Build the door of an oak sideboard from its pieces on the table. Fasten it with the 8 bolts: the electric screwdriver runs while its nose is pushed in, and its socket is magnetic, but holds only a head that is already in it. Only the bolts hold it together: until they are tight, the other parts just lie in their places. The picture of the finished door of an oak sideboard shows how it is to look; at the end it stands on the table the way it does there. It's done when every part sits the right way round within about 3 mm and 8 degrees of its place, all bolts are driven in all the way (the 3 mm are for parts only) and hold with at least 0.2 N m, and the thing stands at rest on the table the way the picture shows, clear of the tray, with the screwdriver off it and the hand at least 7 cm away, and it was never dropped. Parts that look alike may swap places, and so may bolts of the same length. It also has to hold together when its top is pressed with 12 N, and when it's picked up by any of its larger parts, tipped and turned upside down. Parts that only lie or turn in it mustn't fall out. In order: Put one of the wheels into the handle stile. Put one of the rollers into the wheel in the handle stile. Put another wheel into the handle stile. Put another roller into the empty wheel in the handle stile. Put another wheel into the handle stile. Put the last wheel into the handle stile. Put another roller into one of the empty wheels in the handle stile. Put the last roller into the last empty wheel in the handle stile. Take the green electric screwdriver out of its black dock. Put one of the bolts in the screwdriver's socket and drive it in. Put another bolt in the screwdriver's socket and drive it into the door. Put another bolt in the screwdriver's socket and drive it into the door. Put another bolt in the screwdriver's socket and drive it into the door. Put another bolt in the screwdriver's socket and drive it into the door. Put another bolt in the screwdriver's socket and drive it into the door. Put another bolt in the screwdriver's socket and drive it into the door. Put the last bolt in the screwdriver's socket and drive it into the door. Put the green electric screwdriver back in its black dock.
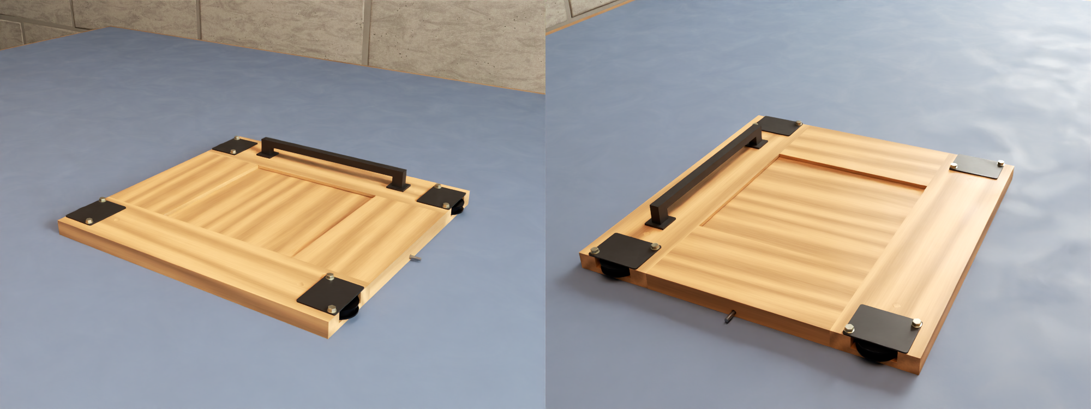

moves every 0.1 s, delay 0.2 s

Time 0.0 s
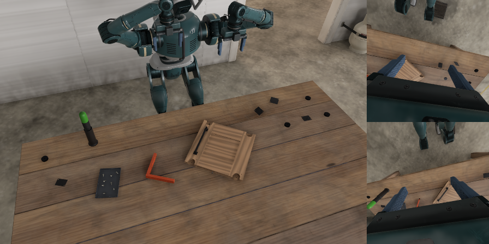C547 R481679537499600501595500531110e416660537 L560694548498600499595503530110e608672596

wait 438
R500496500 L500496500
R500489500e500489500 L500489500e500489500
R500481500e499480500 L500481500e501480500
R500476500e499474499 L500476500e501474500
R500474500e499473499 L500474500e501473500
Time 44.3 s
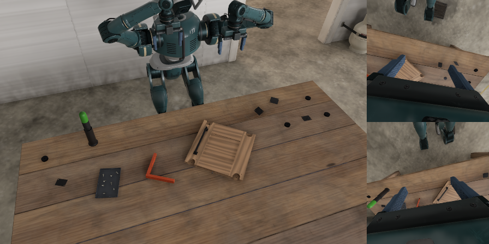C547 R481677537499600501595500531110e416658537 L560691548498600499595502530110e608670596

R500473500e499471499 L500473500e501472500
R500476500e499474498 L500476500e502475499
R500483500e499480496 L500483500e503481499
R500491500 L500491500
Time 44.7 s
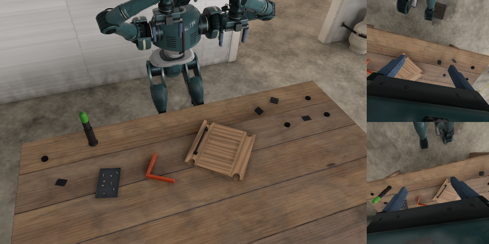C547 R481665537499600501595500531110e416646537 L560680548498600499595503530110e607659596

hold
hold
hold
hold
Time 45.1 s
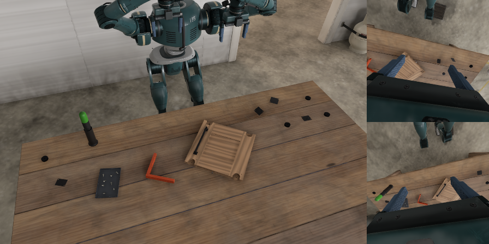C547 R481661537499600501595500531110e416641537 L560675548498600499595502530110e608654596

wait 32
B501502500
B505506500
B509512500
B512517500
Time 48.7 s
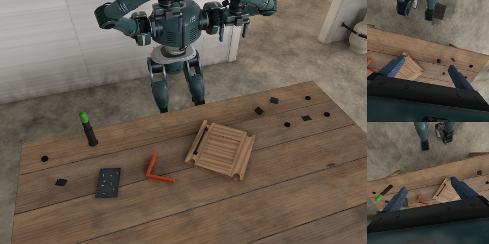C547 R481660537499600501595500531110e416641537 L560675548498600499595502530110e608654596

B515522500
B519526500
B521529500
B523532499
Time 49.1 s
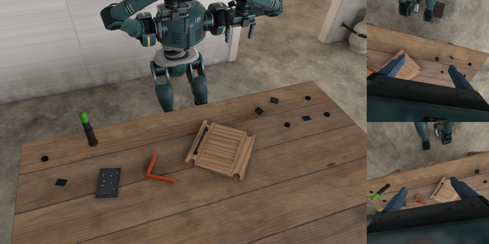C547 R489660534499600501595500531110e425641534 L569675545498600499595502530110e616654593

B525534499
B526536500
B525536500
B525535500
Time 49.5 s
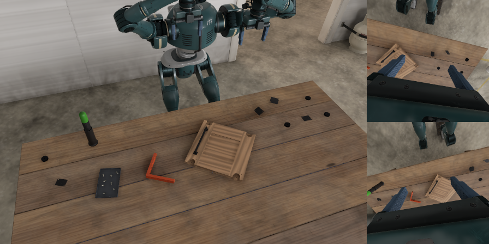C547 R505660529499600501595500531110e441641529 L585675540498600499596502530110e632654588

B525534500
B523532500
B521529499
B519526499
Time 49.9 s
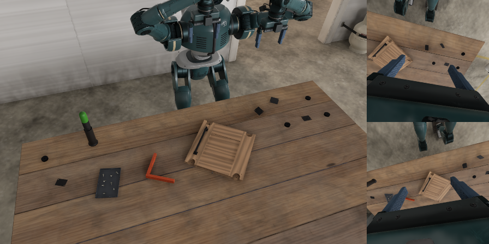C547 R524660523499600501595500531110e459641523 L603675534498600499595503530110e651654582

B516522500
B512517500
B509513500
B505508500
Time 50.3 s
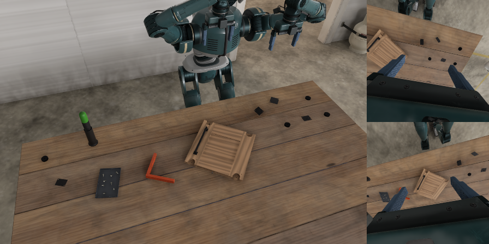C547 R538660518499600501595500531110e473641519 L617675529498600499596503529110e665654577

hold
hold
hold
hold
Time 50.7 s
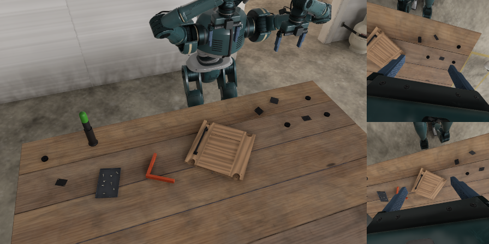C547 R542660517499600501595501531110e477641518 L622675528498600499596503529110e669654576

hold
hold
hold
hold
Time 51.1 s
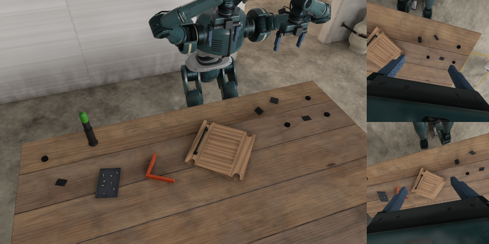C547 R542660517499600501595500531110e477641518 L621675528498600499596502529110e669654576

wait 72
L500500500500500500460
L502502498500499500460
L504505496500496500460e501499503
L506512491500492500460e501496506
L507520487500489500460e501494508
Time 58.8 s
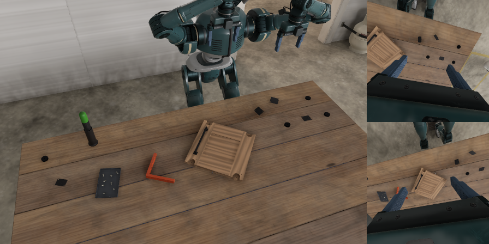C547 R542660517499600501595500531110e477641518 L622676528498600499595502531096e669654576

L510530483500486500460e502495509
L513538481500484500500e504501505
L513543482500483500500
L512546483499482500500
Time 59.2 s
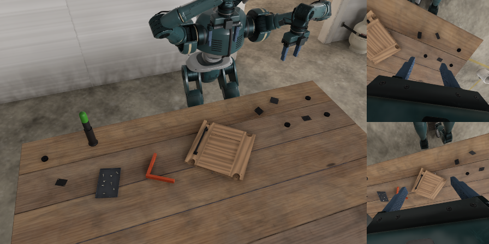C547 R542660517499600501595500531110e477641518 L627689520498600499586502551056e670652579

L510546483499482500500
L509545484500483500500e503514494
L509545484500483500500
L508546483499482500500
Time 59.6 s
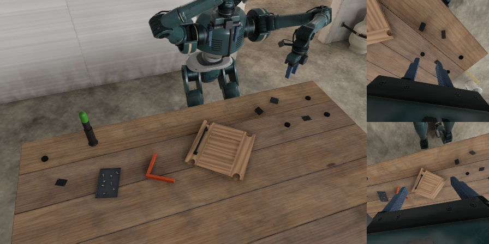C547 R542660517499600501595500531110e477641518 L631706514499600498572502569043e672658577

L508547483499482500500
L509547484500483500500
L509545485500483500500
L509543484499483500500
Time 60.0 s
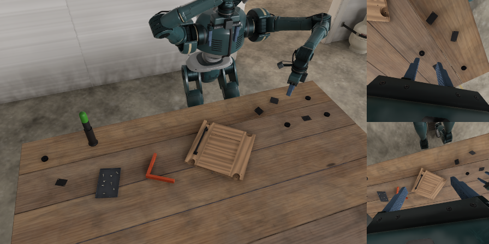C547 R542660517499600501595500531110e477641518 L636727507499600498550502586043e672665573

L509544485499482500500
L509545488500482500500
L508542491500484500500
L506538492499487500500
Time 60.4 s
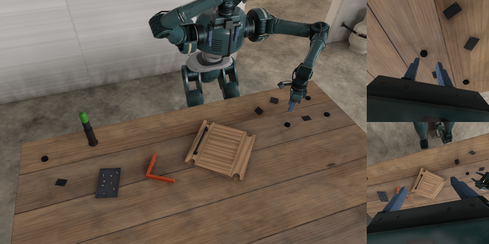C547 R542660517499600501595500531110e477641518 L640747501500600498525502597043e671674568

L504528494499490500500
L501518496500493500500
L500509498
hold
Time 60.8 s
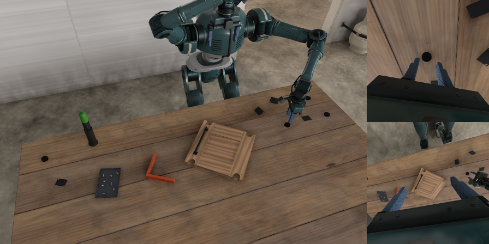C547 R542660517499600501595500531110e477641518 L642762498500600497507502600043e670682564

hold
hold
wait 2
L500500499500499500500
hold
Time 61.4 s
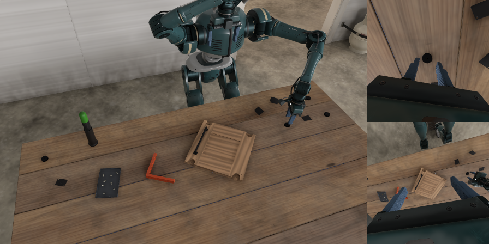C547 R542660517499600501595500531110e477641518 L642763498500600498506502600043e669683563

L500500500
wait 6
L500501500
L501503500
L501507500
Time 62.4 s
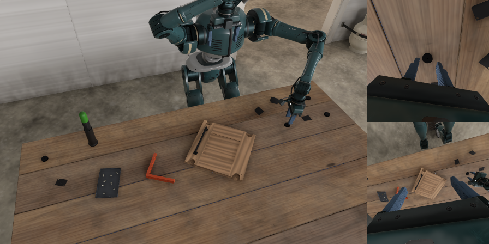C547 R542660517499600501595500531110e477641518 L642763498500600498505502600043e669683563

L501512500
L500516501
L500516501
L500512500
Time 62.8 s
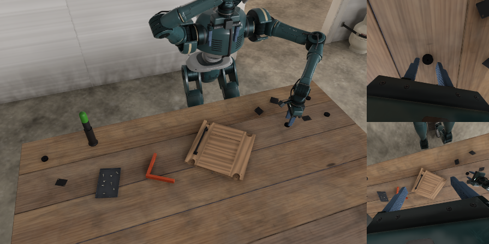C547 R542660517499600501595500531110e477641518 L643767498500600498505502600043e669685563

L500508500
L500504500
L500502500
hold
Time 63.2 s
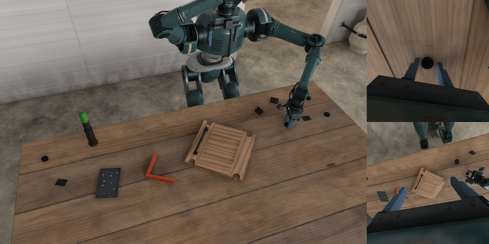C547 R542660517499600501595500531110e477641518 L643772498500600498505502600043e668688562

hold
L500500500500500500485
hold
hold
hold
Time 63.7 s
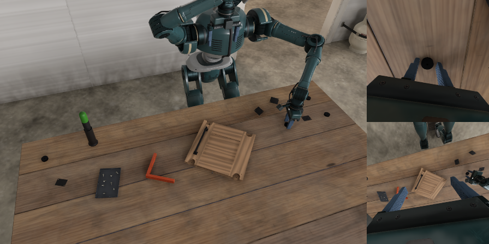C547 R542660517499600501595500531110e477641518 L643772498500600498505502600042e668688562

hold
hold
L500500500500500500496
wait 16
R500500500500500500460
R501501499500501499460 L500498499
R502503498501502497460e495500503 L500495499
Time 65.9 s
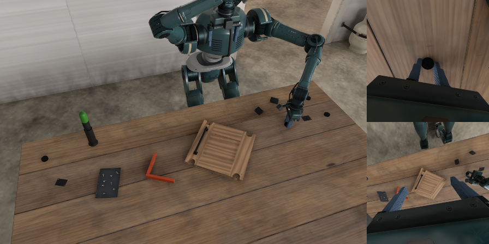C547 R542660517499600501595500531110e477641518 L643772498500600498505502600030e668688562

R504507495502504494460e490500504 L499491500499499501500e502493502
R507511493503506492460 L498487501499497503500
R508515492505508489463 L495484501499494507500
R509520492506509487500 L492483500498492510500
